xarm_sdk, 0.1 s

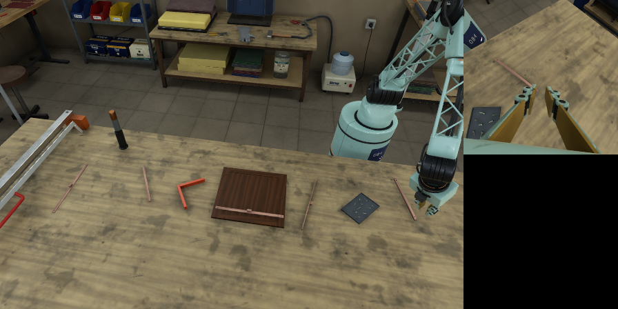R 555 -255 117, -1 43 -91, 100 5 1, 26. Base. Camera 855 -1258 1120, -64 32 -70, 45 89 0
arm.set_servo_cartesian([555.5, -254.7, 116.7, 179.1, -25.2, 93.5])
arm.set_gripper_position(127)
base.move(0.0, 0.0, 0.0)

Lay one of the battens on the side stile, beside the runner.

arm.set_servo_cartesian([535.4, -243.5, 112.7, 180.2, -28.2, 102.5])
